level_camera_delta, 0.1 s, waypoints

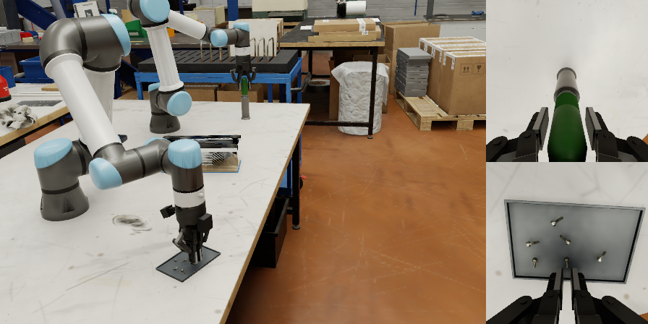R -152 661 1006, 0 100 0, 57 0 82, 9. L -17 528 2284, 1 100 0, 96 -1 27, 42. Camera 703, -2 38 92, 100 4 0

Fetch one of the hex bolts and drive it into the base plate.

R500500500500502500501 L500500500500500500458
